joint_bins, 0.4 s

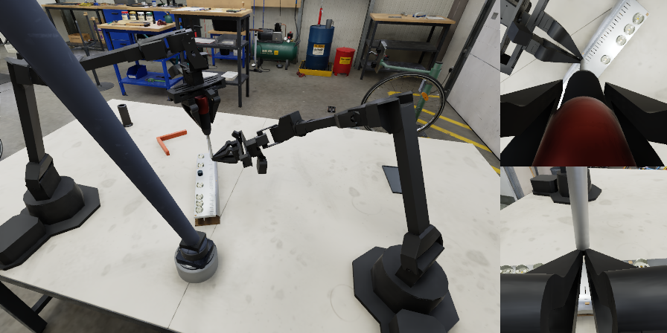R joints 50 29 94 85 56 64, 273 49 123, -36 86 -37, 92 39 0, 1. L joints 62 16 63 2 96 117, 266 67 251, 0 -9 -100, -82 57 -5, 35. Camera -310 -211 571, 77 20 -60, 26 -97 1

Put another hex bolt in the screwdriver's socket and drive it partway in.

128 128 128 128 128 128 62 128 128 128 128 128 128 91
